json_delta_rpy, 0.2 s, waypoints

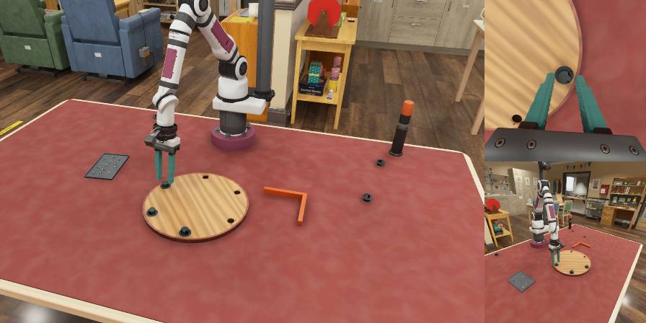R 358 -112 43, 15 -4 -99, -18 -98 2, 33. Camera 1225 368 724, -81 -22 -54, -27 96 1

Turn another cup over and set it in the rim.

{"arm": {"position": {"x": -22.1, "y": -13.2, "z": 22.6}, "rotation": {"roll": 0.7, "pitch": 3.0, "yaw": 0.0}}}
